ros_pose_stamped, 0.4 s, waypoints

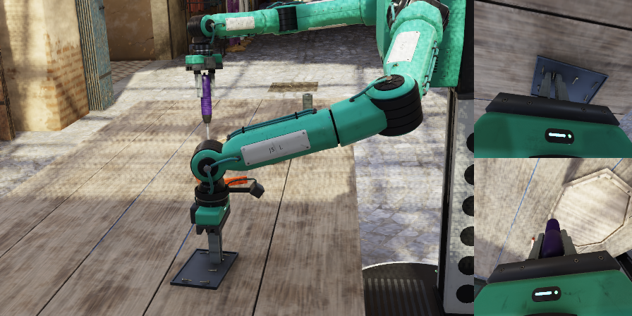R 682 -61 203, -2 15 -99, -71 -70 -9, 33. L 516 679 15, 0 0 -100, 3 100 0, 10. Base. Camera 268 1773 589, 17 -94 -31, -99 -16 -5
right_pose: {position: {x: 0.6819, y: -0.0608, z: 0.2027}, orientation: {x: -0.920, y: 0.384, z: 0.040, w: 0.065}}
right_gripper: {position: 0.0334}
left_pose: {position: {x: 0.5157, y: 0.6793, z: 0.0150}, orientation: {x: -0.015, y: -1.000, z: 0.001, w: 0.000}}
left_gripper: {position: 0.0096}
base: {forward: 0.0000, left: 0.0000, turn_left: 0.000}

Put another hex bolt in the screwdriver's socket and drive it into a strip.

right_pose: {position: {x: 0.6818, y: -0.0570, z: 0.2038}, orientation: {x: -0.921, y: 0.385, z: 0.030, w: 0.052}}
right_gripper: {position: 0.0234}
left_pose: {position: {x: 0.5156, y: 0.6795, z: 0.0146}, orientation: {x: -0.015, y: -1.000, z: 0.001, w: 0.001}}
left_gripper: {position: 0.0099}
